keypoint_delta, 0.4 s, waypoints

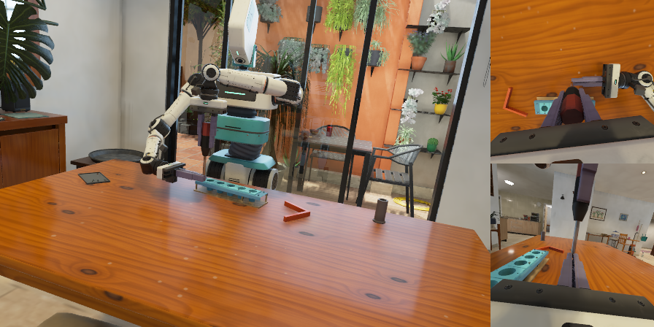R -130 395 1336, 90 0 -43, -43 0 -90, 3. L -122 259 1332, 1 100 1, -94 0 33, 34. Base. Camera 500, 2 23 97, 100 -10 0

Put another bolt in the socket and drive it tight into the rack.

R500500501501500503497500495 L499507500534499489469499511 B500500500
